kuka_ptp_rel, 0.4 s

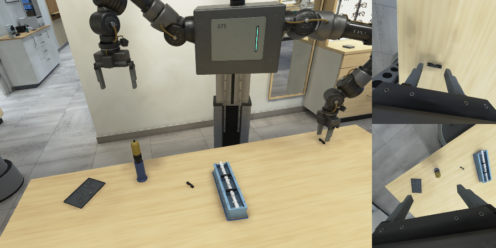R joints -15 138 8 125 -51 29 146, 388 -437 441, 0 0 -100, 1 100 0, 110. L joints 22 84 -107 127 -7 -42 22, 96 446 39, 0 0 -100, 96 27 0, 53. Torso joints 840. Base. Camera 1174 -75 744, -85 -13 -51, -12 99 -7

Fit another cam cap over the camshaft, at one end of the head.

R: PTP_REL {A1 -0.24, A2 -0.09, A3 0.00, A4 0.07, A5 0.10, A6 -0.29, A7 0.07}
L: PTP_REL {A1 4.30, A2 -1.23, A3 -5.37, A4 -1.30, A5 1.38, A6 0.33, A7 0.07}
SET_torso({t1 1.8})
